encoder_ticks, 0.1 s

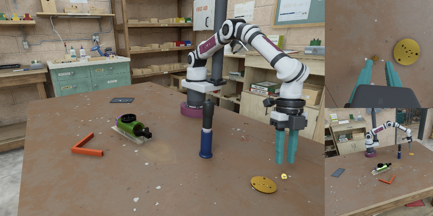R joints -76 59 61 -20 59 0, 145 550 66, 9 14 -99, 89 -45 2, 23. Camera 679 774 408, -48 -80 -35, -85 52 -3
1178,2716,2745,1824,2725,2043,23

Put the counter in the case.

1169,2739,2726,1828,2709,2078,23
